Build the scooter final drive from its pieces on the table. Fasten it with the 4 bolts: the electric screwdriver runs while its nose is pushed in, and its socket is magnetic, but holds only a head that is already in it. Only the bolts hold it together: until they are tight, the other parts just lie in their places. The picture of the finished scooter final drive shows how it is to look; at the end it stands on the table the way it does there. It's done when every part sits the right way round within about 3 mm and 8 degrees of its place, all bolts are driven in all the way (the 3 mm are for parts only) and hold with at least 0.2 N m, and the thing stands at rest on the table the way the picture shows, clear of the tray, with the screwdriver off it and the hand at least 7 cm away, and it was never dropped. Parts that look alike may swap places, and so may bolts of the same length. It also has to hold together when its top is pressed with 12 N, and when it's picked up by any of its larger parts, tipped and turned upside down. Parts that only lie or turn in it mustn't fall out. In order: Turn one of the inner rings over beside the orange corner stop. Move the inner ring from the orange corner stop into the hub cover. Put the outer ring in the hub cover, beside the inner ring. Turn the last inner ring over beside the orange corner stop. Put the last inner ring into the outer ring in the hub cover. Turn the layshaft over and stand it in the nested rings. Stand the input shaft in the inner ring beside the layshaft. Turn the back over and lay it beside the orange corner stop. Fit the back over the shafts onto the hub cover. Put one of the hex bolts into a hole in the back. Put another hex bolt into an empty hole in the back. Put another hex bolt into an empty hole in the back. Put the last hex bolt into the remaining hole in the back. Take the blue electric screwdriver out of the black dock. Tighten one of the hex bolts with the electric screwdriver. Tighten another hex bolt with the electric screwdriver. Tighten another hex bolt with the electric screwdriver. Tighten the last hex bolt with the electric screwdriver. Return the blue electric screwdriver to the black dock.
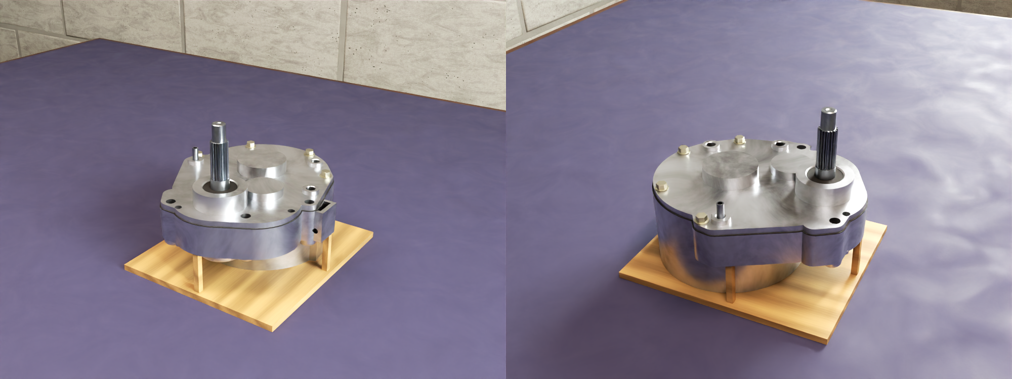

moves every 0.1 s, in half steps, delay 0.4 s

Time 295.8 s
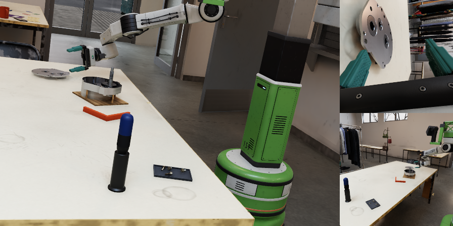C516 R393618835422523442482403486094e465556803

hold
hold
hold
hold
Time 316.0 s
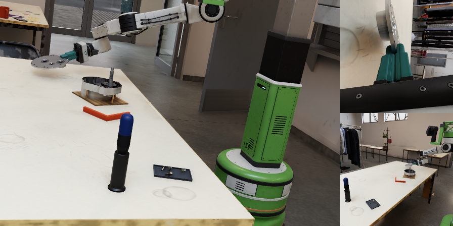C516 R385613830426535443478407471005e464555799

R499466496532484510500
R499470496530482510500
R499472498530480510500
R498474501529480513500
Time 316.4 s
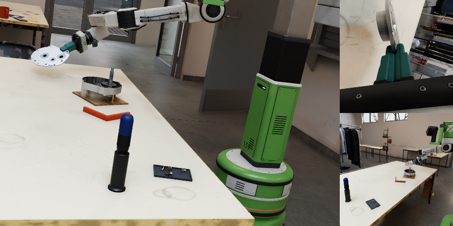C516 R384604829432550446484418445005e461549790

R498476499529480513500e500494485
R498480499529480513500
R498478499527480513500
R499482498527478515500
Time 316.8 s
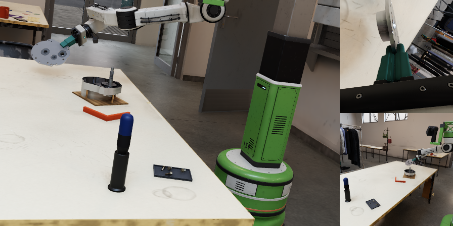C516 R383598829436558449498433426005e461548786

R500482500525478516500
R499484498525476516500
R499488498525476516500
R499490498523476516500
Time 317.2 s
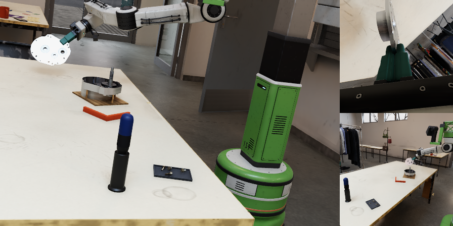C516 R383595828439563452512448415005e461548784

R500492500524478518500
R501492502522478519500
R500494500522476519500e502508499
R500494500522474519500
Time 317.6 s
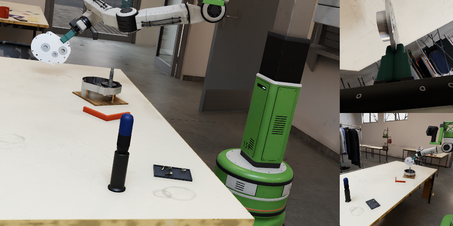C516 R383593828441567455534470411005e462551783

R500494500522474519500
R501496502520476519500
R501498502520476519500
R502496501520476519500
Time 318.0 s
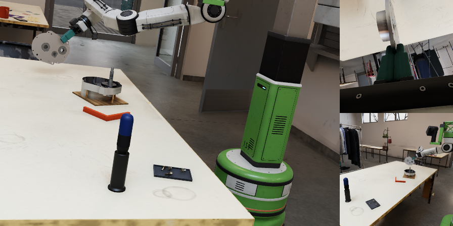C516 R383593828440567456552491415005e463553783

R502496499522474519500
R502498501522476519500
R500500500521476521500
R500500500521476521500e506512500
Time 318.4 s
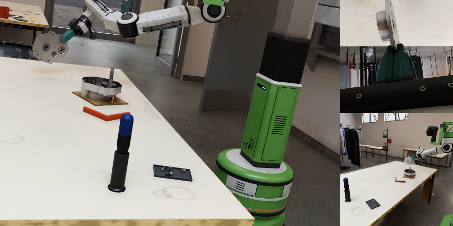C516 R383593828440567456565509424005e464556783

R502502499521476521500
R502502501521476521500
R502508501519476524500
R502508501519478524500
